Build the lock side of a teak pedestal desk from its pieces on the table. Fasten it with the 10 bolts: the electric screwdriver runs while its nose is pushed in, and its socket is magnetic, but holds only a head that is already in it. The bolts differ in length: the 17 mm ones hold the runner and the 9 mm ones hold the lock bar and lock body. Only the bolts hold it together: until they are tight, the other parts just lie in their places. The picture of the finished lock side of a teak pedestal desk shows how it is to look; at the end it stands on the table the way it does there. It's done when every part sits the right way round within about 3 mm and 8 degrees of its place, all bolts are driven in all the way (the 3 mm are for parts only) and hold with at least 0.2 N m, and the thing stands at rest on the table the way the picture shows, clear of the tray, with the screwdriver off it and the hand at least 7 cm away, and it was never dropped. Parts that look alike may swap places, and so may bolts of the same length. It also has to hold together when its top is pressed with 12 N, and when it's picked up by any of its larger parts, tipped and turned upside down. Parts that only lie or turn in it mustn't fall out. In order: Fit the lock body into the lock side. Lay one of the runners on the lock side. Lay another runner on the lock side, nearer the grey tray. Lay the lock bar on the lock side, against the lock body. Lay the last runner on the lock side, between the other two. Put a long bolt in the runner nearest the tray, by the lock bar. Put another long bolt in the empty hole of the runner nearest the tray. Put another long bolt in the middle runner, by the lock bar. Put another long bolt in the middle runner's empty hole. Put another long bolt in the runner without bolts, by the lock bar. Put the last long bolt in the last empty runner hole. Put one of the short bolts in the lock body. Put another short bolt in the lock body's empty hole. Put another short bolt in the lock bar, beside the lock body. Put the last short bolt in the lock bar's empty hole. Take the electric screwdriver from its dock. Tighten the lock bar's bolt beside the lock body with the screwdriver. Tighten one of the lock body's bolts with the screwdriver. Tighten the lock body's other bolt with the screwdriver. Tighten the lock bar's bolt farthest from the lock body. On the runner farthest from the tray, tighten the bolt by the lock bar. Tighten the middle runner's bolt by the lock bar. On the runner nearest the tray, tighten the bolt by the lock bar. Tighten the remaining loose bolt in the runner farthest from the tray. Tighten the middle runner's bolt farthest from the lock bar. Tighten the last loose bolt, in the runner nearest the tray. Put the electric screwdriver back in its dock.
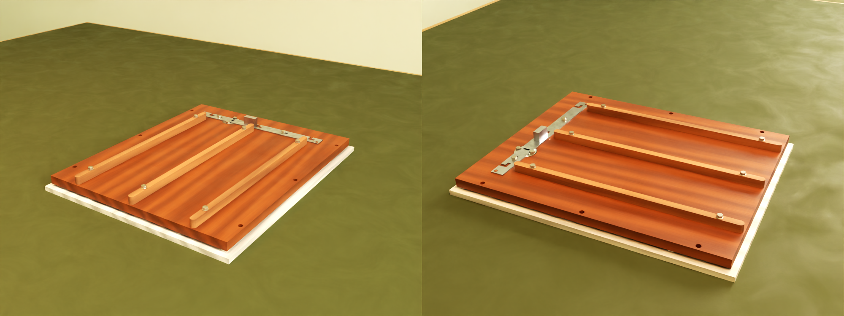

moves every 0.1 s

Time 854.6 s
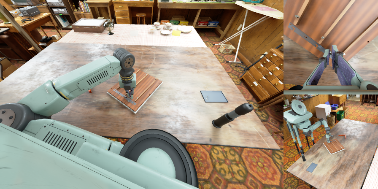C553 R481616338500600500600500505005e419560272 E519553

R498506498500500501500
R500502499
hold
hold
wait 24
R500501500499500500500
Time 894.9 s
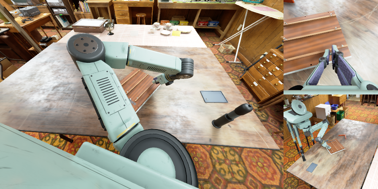C553 R520611362464581547580500560006e459539319 E519553

R472500480489512493500e445517463
R472500481489512493500
R472500480488512494500
R474500480488512494500
R475501480487512495500
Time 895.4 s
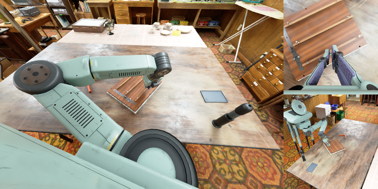C553 R507610352482591537590500543006e434547298 E519553

R475502481487512495500
R475502481487513496500
R475502480487513496500
R475501479487512497500
R475502480487512498500
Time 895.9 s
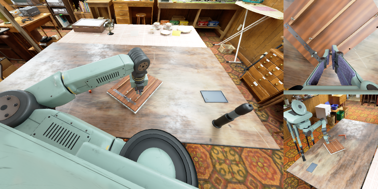C553 R493611341497599515598500519006e423555279 E519553

R476504480487512499500
R479506482489510499500
R484510486492507500500
R488513490495504500500
R493512494
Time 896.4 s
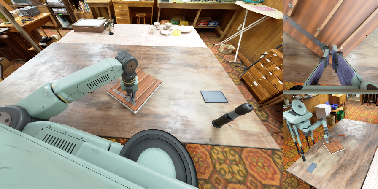C553 R484616333500600500600500505006e419560271 E519553

R496508496
R499504498
hold
hold
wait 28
R499502501499500501500
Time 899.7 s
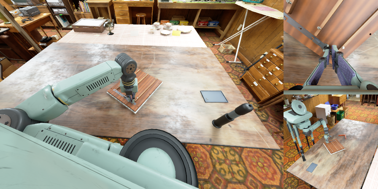C553 R484617332500600500600500505006e419561269 E519553

R499503502498500501500
R500503501
R500502501
R500502500
R500503500
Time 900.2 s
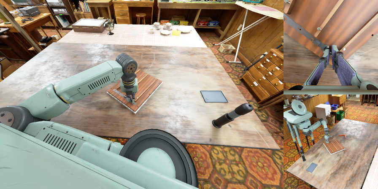C553 R483618333499600498600501505006e419561271 E519553

hold
hold
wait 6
R500501500
hold
hold
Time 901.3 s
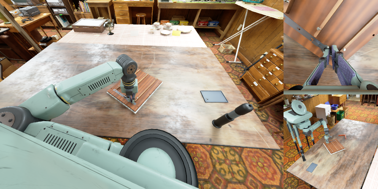C553 R483619333499600498600501505006e419561271 E519553

R500501500
hold
R500501500
hold
R500501500
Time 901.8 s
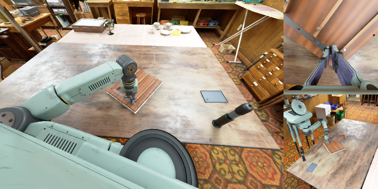C553 R483619333499600498600501505006e419562271 E519553

hold
hold
hold
hold
Re501489500
hold
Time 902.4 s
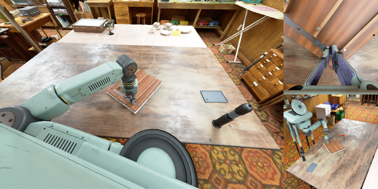C553 R483620333499600498600501505006e419561271 E519553

R500501500500500501515
R500501500500500500505
hold
hold
hold
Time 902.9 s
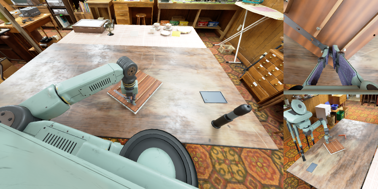C553 R483621333499600498600501505011e419561271 E519553

hold
hold
hold
hold
hold
